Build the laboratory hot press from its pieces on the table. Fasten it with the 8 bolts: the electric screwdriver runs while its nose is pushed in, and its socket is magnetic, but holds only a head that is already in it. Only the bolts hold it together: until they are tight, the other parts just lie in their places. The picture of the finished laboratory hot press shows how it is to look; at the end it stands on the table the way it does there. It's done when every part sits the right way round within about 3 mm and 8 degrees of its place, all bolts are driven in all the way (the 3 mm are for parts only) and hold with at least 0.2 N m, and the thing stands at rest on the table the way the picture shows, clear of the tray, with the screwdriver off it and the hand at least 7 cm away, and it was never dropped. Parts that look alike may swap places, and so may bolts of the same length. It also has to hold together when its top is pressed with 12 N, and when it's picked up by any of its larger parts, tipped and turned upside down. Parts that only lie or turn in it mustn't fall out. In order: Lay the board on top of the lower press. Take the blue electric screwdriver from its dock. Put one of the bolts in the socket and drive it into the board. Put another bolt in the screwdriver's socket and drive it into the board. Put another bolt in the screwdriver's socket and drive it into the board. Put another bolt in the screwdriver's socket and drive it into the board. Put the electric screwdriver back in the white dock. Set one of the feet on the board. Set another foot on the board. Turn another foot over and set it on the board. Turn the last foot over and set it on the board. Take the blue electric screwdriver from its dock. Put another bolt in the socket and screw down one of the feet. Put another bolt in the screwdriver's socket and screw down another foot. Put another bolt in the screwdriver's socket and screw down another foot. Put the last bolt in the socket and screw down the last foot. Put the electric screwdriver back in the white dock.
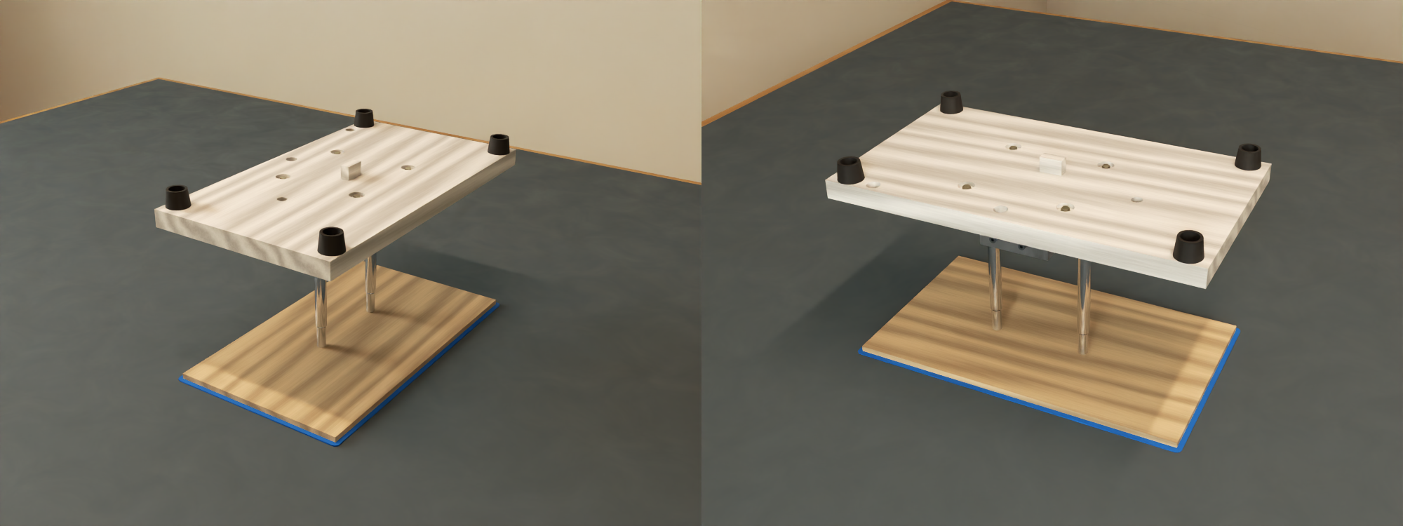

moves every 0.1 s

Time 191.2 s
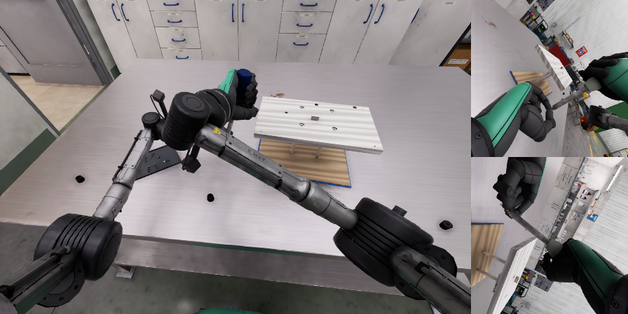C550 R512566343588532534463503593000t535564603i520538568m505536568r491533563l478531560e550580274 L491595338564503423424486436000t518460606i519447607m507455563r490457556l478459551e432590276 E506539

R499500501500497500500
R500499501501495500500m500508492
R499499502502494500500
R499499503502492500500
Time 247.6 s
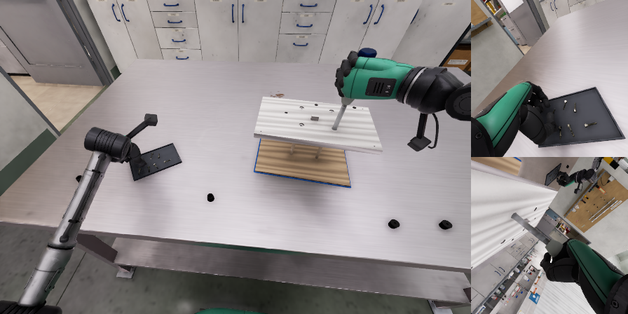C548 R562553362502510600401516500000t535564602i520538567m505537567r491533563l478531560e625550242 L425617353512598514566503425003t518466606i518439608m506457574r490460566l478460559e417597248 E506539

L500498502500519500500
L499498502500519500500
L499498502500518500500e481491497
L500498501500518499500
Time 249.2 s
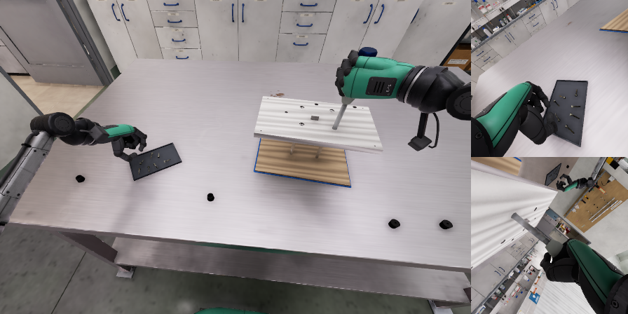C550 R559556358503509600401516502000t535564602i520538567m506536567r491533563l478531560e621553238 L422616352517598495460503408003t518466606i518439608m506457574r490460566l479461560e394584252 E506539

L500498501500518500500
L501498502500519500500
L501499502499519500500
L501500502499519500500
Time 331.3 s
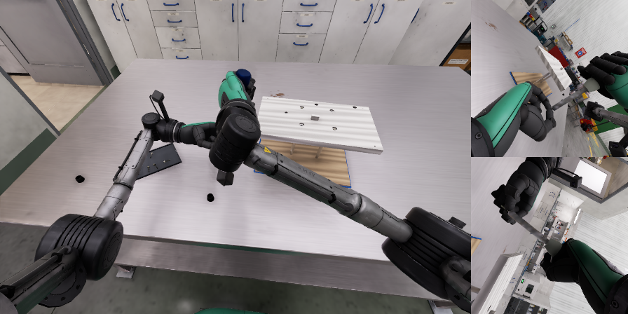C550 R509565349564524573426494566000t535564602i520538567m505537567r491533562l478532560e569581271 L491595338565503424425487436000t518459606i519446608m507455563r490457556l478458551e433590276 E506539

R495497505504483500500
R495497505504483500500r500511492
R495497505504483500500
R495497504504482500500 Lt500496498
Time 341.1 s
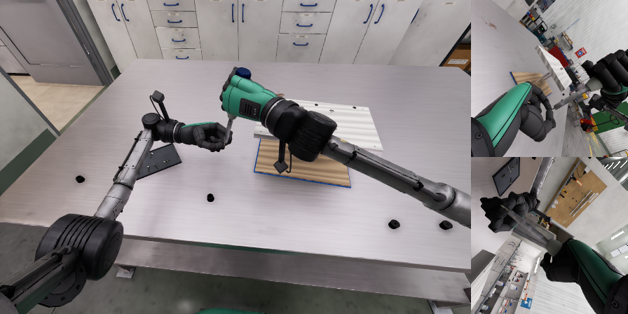C550 R499561354495506600401490496000t535564602i520538567m506537567r491533562l478532560e596570263 L491595338565503424424487436000t518460606i519447607m507455563r490457556l478458551e433590276 E506539

Lt500494497
hold
Rm499508493
Rr498511494
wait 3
Rr499511495
Rl499510488
hold
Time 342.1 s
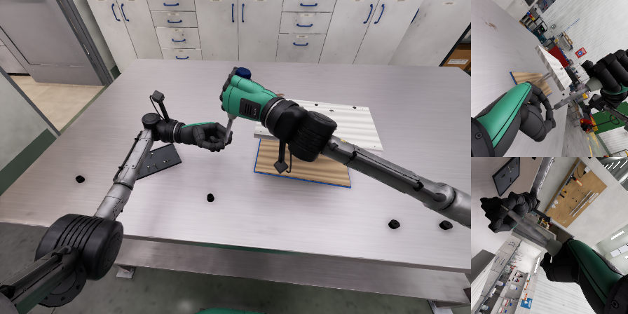C550 R499561354495506600401490496000t535564602i520538567m505537567r491534563l478532560e596570263 L491595338565503424424487436000t518460606i519447607m507455563r490457556l478458551e433590276 E506539

hold
Rm500508493 Lt500496498i500503499
Rr499511493 Lt500499500i500501500
Lt500501500i500499500
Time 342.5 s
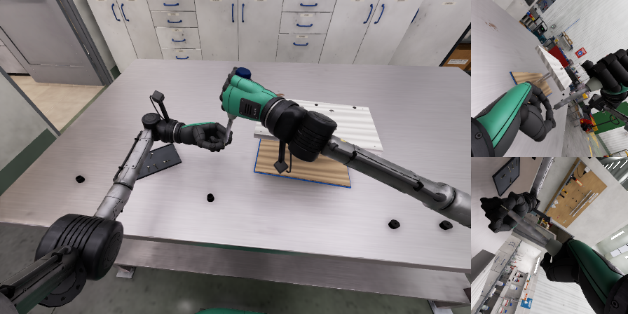C550 R499561354495506600401490496000t535564602i520538567m505537567r491534563l478532560e596570263 L491595338565503424424487436000t518460607i519446608m507455563r490457556l478458551e433590276 E506539

Lt500502500i500498500
Rr498510492 Lt500503500i500497500
Ri501506491 Lt500503500i500497500
Lt500505500i499495500m500501504r500502504l501502502
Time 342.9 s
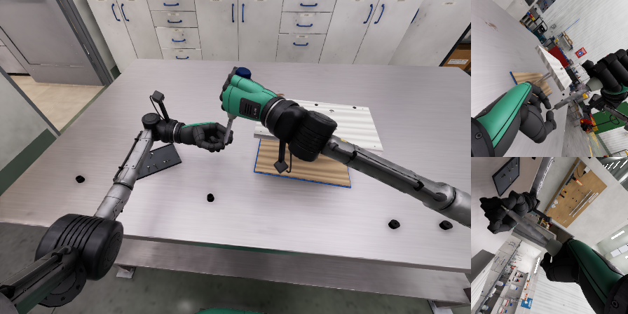C550 R499561354495506600401490496000t535564602i520538567m505537567r490533563l478532560e596570263 L491595338565503424424487436000t518463607i519443608m507455563r490457556l478458551e433590276 E506539

Lm500500506r500501503l500501503
Lt500503500m500500506r500502507l500502505
Lm499500506l500501504
R501496500499501500500m501507493r499510492 Lm500501504r500500504
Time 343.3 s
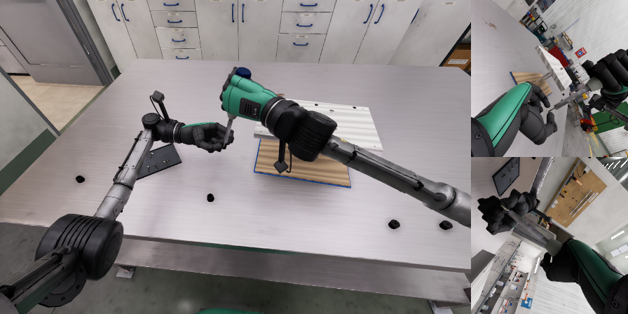C550 R499561354496506600401489496000t535564602i520538567m505537567r490533563l478532560e596570263 L491595338565503424424487436004t518466606i518439608m506456571r490460563l478460556e433590276 E506539

R506486502497503500500 Lm500501504r500500502l500500502
R512476504495506500500l500510488 Lm500500502r500500502
R518473507492510501500 Ll500500502
R522475510489513503500 L498500502l501501502
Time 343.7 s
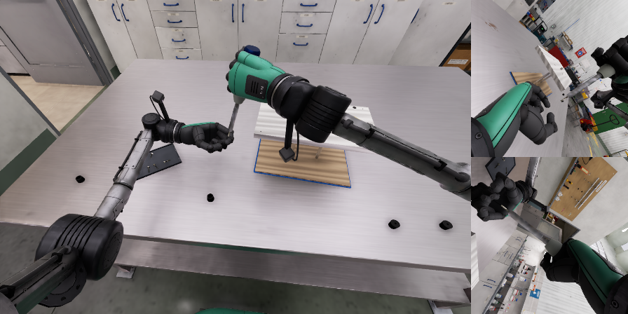C550 R505552356506514599401489508000t535564602i520538567m506537567r491533563l478532559e598564266 L491595338565503424424487436004t518467607i518439608m506456574r490459565l478460559e433590276 E506539

R524477511487514505500m499508493 L490500511500499501500
R524480510487514505500 L483499517502496502500
R523484509488514505500i500506491 L482499514505491504500
R522487507488514505500 L484500508507486507500
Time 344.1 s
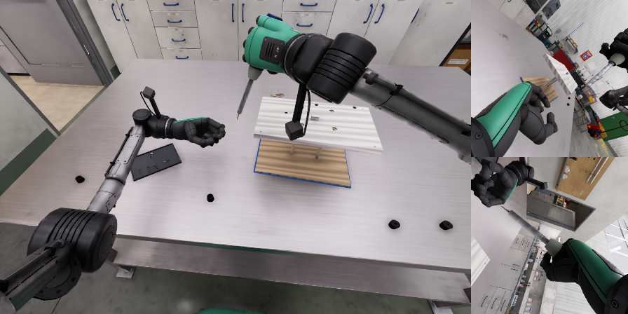C550 R516546360524533591406485530000t535564602i520538567m505537567r491533563l478532559e598557270 L485596344571509430431487429004t518467607i518439608m506456574r490459566l479461560e430587278 E506539

R521487506488514505500r499510492 L485500505507484508500
R522487505488514505500 L484500504507484508500
R523489505487514506500 L483502503506484508500
R524491505487514506500 L483503502506484509500
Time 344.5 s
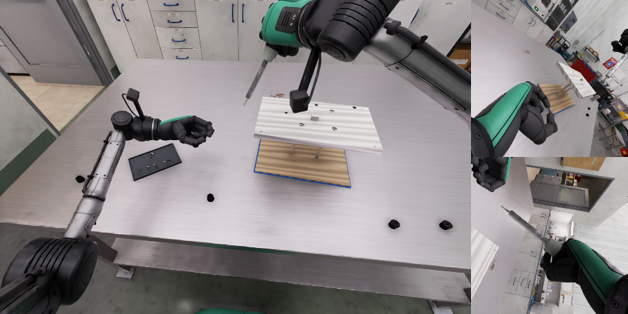C550 R526542363538551578415485551000t535564602i520538567m505537567r491533562l478532559e596552273 L478597347583525450452488413004t518467607i518439608m506456574r490459566l479461560e423593268 E506539

R527493504487514505500 L481504501506484509500
R531495504487513505500e502487502 L481504501505484509500e481507474
R536497506487512506500 L482504500504484510500
R542499509488511505500 L483504499504484510500
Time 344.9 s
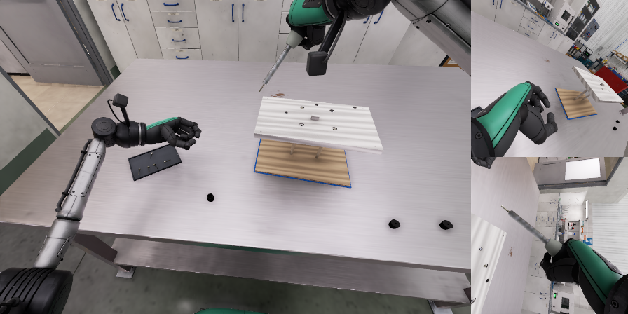C550 R541541364546567559427490568000t535564602i520538567m505537567r491533562l478532559e596547274 L470599349588540473475489404004t518467607i518439608m506456574r490459566l479461560e415596257 E506539

R546500512491507503500 L484504499503484510500
R546499515495502500500 L484504500502484510500
R541494518501495496500 L484503500502484510500
R533489519505490493500 L484503499501484510500
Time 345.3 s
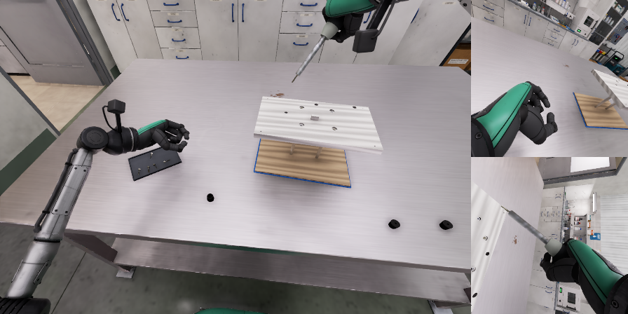C550 R559540371547568557427495568000t535564602i520538567m505537567r491533562l478532559e600545271 L463602349584554496501491400004t518467607i518439608m506456574r490459566l479461560e410598247 E506539

R523487516508487492500 L485504499501484511500
R515487512509486492500r499510491l499510489 L485504500500484511500
R510490509510486492500 L485504500499484511500
R506492507510486493500 L485504500499484511500
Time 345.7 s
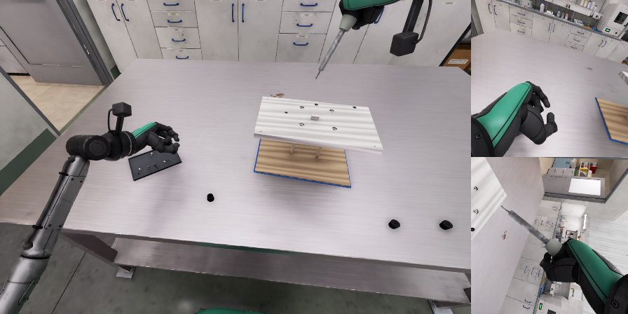C550 R565535377542553574414497551000t535564602i520538567m505537567r491533561l478532560e604545267 L456604350573566514526493404004t518467607i518439608m506456574r490459566l479461560e408598241 E506539

R503495505510486493500 L485504500498484511500
R501496504510486492500r499511493 L485504500497485510500
R499500502510486492500m500508494 L486505501497485510500
R499502500510486493500r499511494 L486505501496484511500
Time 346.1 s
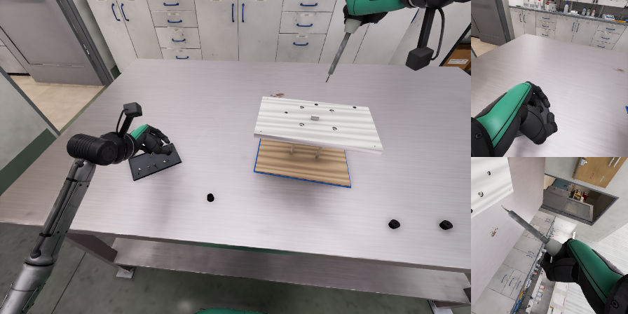C550 R565534379530537588405501532000t535564602i520538567m505537567r491533561l478532560e608547263 L449606351558577527548495412004t518467607i518439608m506456574r490459566l479461560e410599239 E506539

R498505498510486493500 L486504501496484510500
R499508497510486492500r498511494 L486504501495484510500
R499513496510486492500 L486505502494484510500
R501516495509486493500 L486505503494484509500
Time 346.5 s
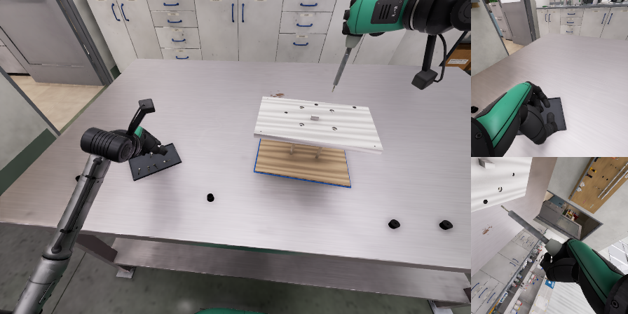C550 R564538378515520597401509513000t535564602i520538567m505537567r491533561l478532560e611551258 L442609352539586532568497427004t518467607i518439608m506456574r490459566l479461560e413601243 E506539

R501516495508488494500e506507488 L484505503494484509500
R500515496507491495500r499511494 L482506503493484509500
R499515496505494496500m500507493l500510488 L481507503492484508500
R499515497502496498500 L481508503491484508500
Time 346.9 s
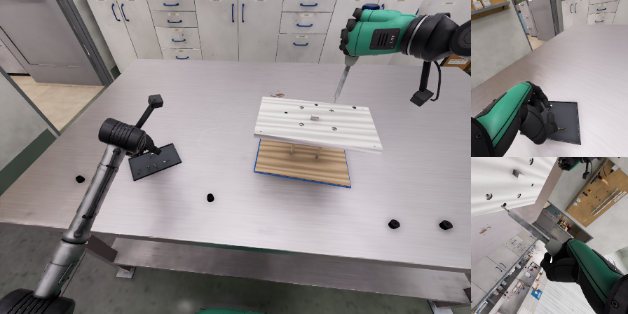C550 R563545377504510599401515503000t535564602i520538567m506537567r491533561l478532560e613554254 L433612354521593530584499445004t518467607i518439608m506456574r490459566l479461560e417600249 E506539

R499513499500498499500r498511495 L485507503491484508500
R499510500 L488506503492485507500
L492505502492486505500
L495504501493488504500
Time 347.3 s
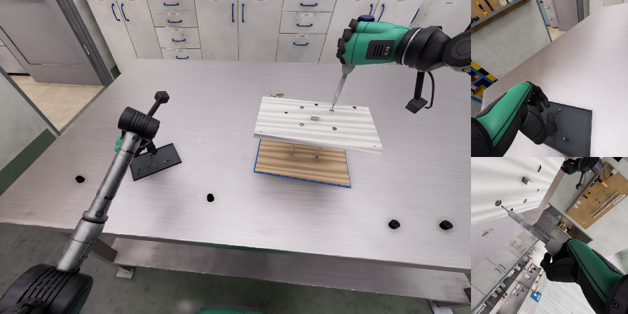C550 R563548377503510599401515502000t535564602i520538567m506537567r490533561l478532560e612556253 L428615354507597521593502464004t518467607i518439608m506456574r490459566l479461560e421599258 E506539

L498505500495492503500
L500505500497496502500
L500503500499498501500
Ri501506490
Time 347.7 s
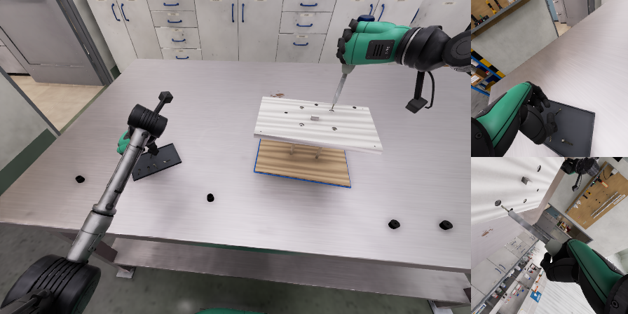C550 R563548377503510599401515502000t535564602i520538567m506537567r490533561l478532560e612556253 L428616354503598518595503470004t518467607i518439608m506456574r490459566l479461560e424598261 E506539

hold
Rr499512495
hold
hold
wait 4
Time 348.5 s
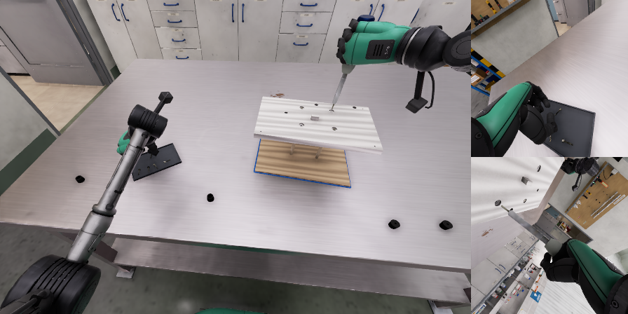C550 R563548377503510599401515502000t535564602i520538567m506537567r491533562l478532560e612556253 L428617354503598518595503470004t518467607i518439608m506456574r490459566l479461560e424598261 E506539

Rm500507492
Ri500506490
hold
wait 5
Rm500508493r498512495
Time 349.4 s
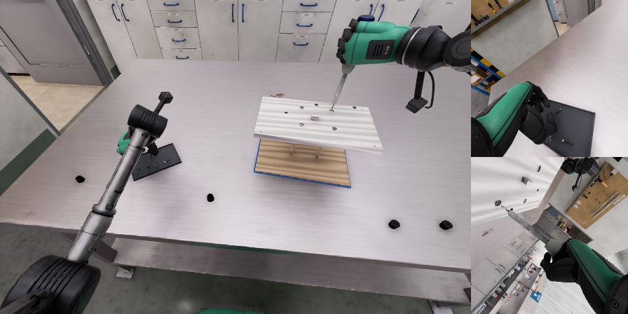C550 R563548377503510599401515502000t535564602i520538567m506537567r491533562l478532560e612556253 L428617354503598518595503470004t518467607i518439608m506456574r490459566l479461560e424598261 E506539

hold
hold
hold
hold
hold
Rm499507493
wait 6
Rm500507493
hold
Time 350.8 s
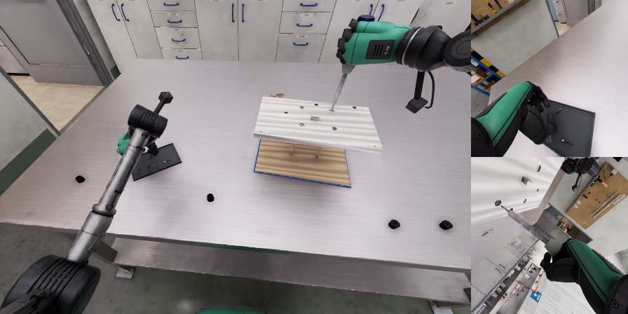C550 R563548377503510599401515502000t535564602i520538567m505537567r491533562l478532560e612556253 L428617354503598518595503470004t518467607i518439608m506456574r490459566l479461560e424598261 E506539

hold
hold
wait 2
R500501499
R500502499i501506490
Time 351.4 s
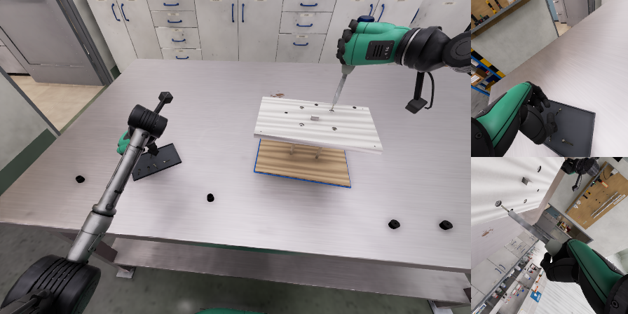C550 R563549376503511599401515502000t535564602i520538567m505537567r491533562l478532560e612556253 L428617354503598518595503470004t518467607i518439608m506456574r490459566l479461560e424598261 E506539

R500503499
R501504499m500507493
hold
R500501500
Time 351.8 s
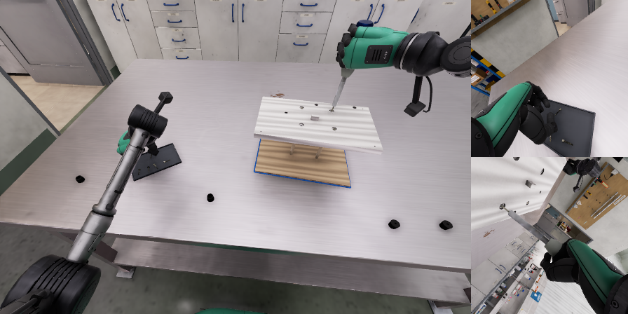C550 R564550376504510599401515502000t535564602i520538567m505537567r491533562l478532560e612557252 L428617354503598518595503470004t518467607i518439608m506456574r490459566l479461560e424598261 E506539

hold
R499501499
hold
R501500499
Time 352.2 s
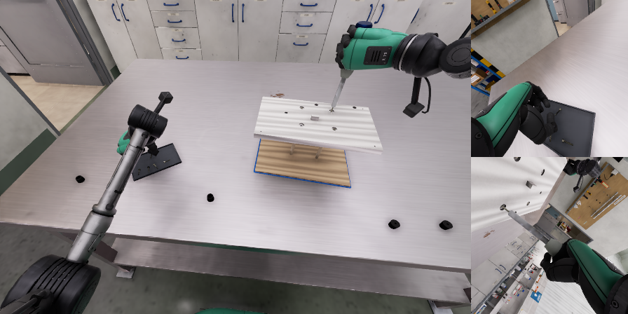C550 R563551376503510599401515502000t535564602i520538567m505537567r491533562l478532560e612557252 L428617354503598518595503470004t518467607i518439608m506456574r490459566l479461560e424598261 E506539

hold
R500500500
Rm501507493
hold
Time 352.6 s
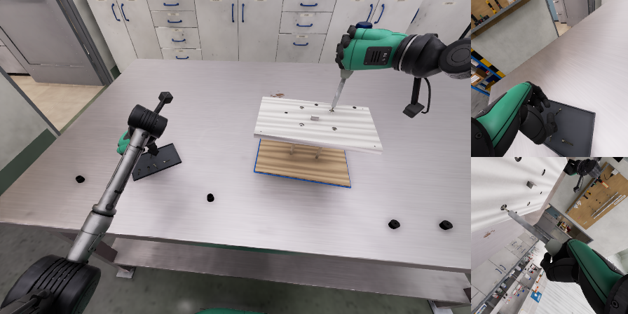C550 R563551377503510599401515502000t535564602i520538567m506537567r491533562l478532560e612558252 L428617354503598518595503470004t518467607i518439608m506456574r490459566l479461560e424598261 E506539

R500501499
R500502499l499510487
R500502500m500507493
R500502500i500506490
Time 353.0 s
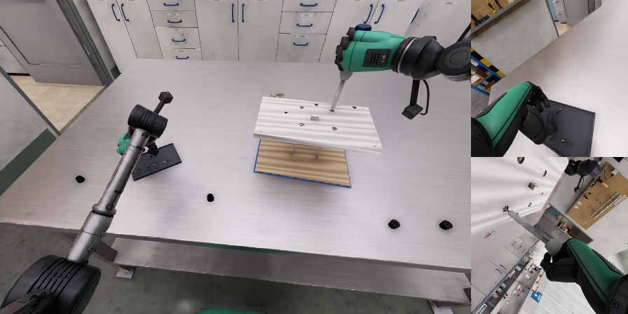C550 R563552377503511599401515502000t535564602i520538567m506537567r491533562l478532559e612558252 L428617354503598518595503470004t518467607i518439608m506456574r490459566l479461560e424598261 E506539

Rm499507493
hold
Rl500510488
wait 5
R500500499
R500503499
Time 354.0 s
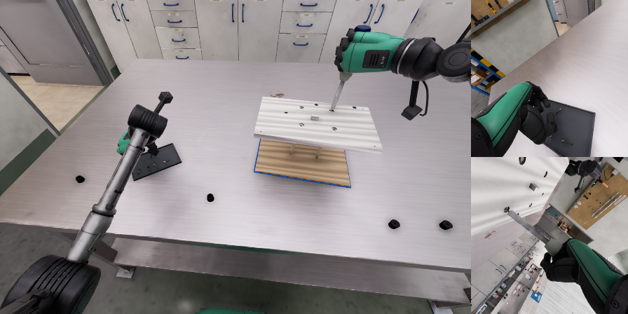C550 R563552376503511599401515502000t535564602i520538567m505537567r491533562l478532559e612558252 L428617354503598518595503470004t518467607i518439608m506456574r490459566l479461560e424598261 E506539

R500505500
R500506500
R500507500
R500508500
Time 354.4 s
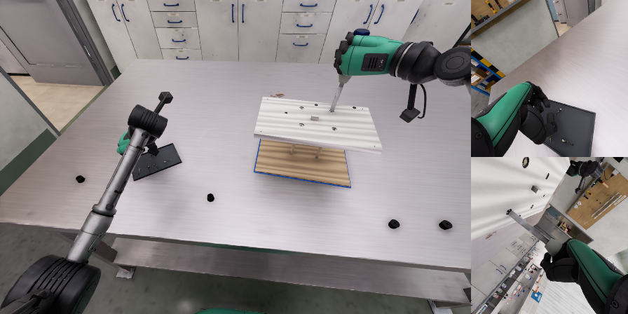C549 R564554377504511599401515502000t535564602i520538567m505537567r491533562l478532559e612559252 L428617354503598518595503470004t518467607i518439608m506456574r490459566l479461560e424598261 E506539

R500507500501500500500
hold
R500506500501500499500
Ri501506489
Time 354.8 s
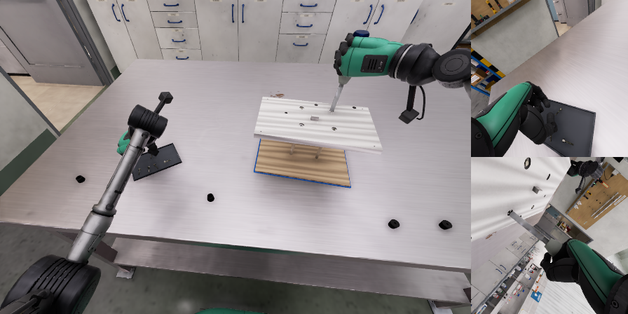C549 R564554377504510599401515502000t535564602i520538567m505537567r491533562l478532559e612559252 L428617354503598518595503470004t518467607i518439608m506456574r490459566l479461560e424598261 E506539

hold
R500507500502500500500
hold
R500506501502500499500
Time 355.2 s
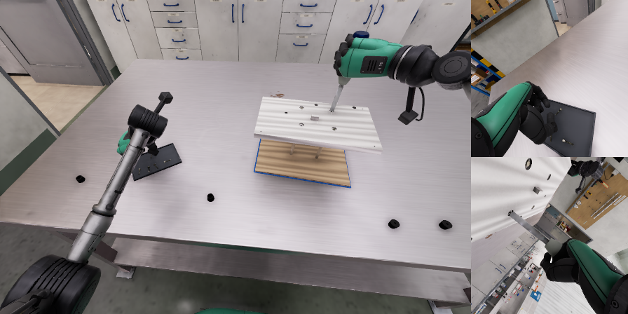C548 R566552380502509600401515501000t535564602i520538567m505537567r491533562l478532559e616557256 L430614356503598518596503471004t518467607i518439608m506456574r490459566l479461560e428595263 E506539

hold
Ri500506490
R500506501
hold
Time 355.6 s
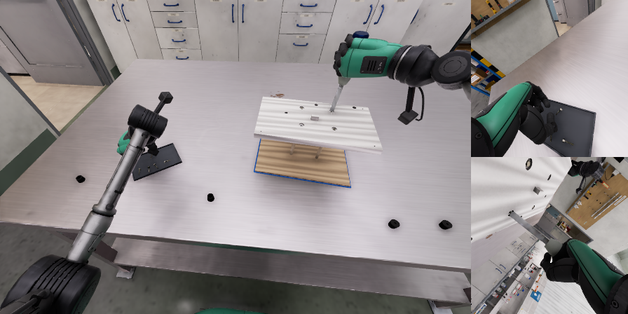C548 R566552380502509600401515501000t535564602i520538567m505537567r491533562l478532559e616557256 L430614356503598518596503471004t518467607i518439608m506456574r490459566l479461560e428595263 E506539

hold
Rm501508493
R500506501
Re482535501
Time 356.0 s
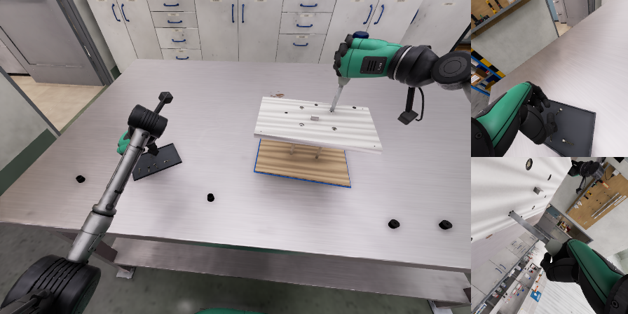C548 R566552380502509600401515501000t535564602i520538567m506537567r491533562l478532559e616557256 L430614356503598518596503471004t518467607i518439608m506456574r490459566l479461560e428595263 E506539

hold
hold
Rm500507493r499512496
R500506501
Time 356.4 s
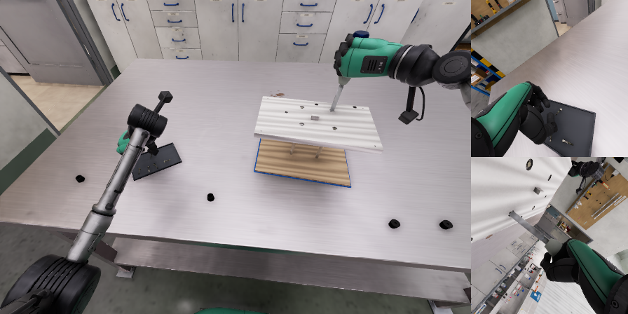C550 R564555376504509599401515502000t535564602i520538567m506537567r491533562l478532559e608567252 L428616354503598518595503470004t518467607i518439608m506456574r490459566l479461560e424598261 E506539

Rm499507493
hold
Ri501506490
R500507501
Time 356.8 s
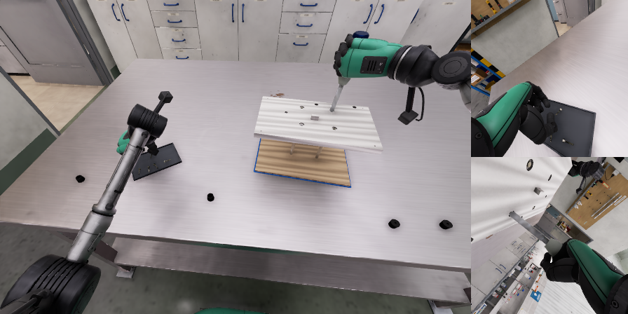C550 R564555376504509599401515502000t535564602i520538567m505537567r491533562l478532559e608567252 L428616354503598518595503470004t518467607i518439608m506456574r490459566l479461560e424598261 E506539

Rr499512495
hold
hold
hold
